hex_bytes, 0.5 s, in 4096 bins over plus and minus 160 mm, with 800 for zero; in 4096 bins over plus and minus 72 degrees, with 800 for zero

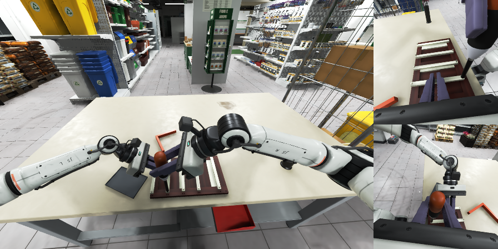R -94 349 231, -76 65 8, 10 0 99, 35. L -79 494 311, 75 66 5, 6 0 -100, 8. Base. Head -4 38. Camera 531, 0 61 79, 100 0 0

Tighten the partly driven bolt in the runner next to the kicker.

8627FE7A9800800800FF4800800800800800800EDD800800800800800
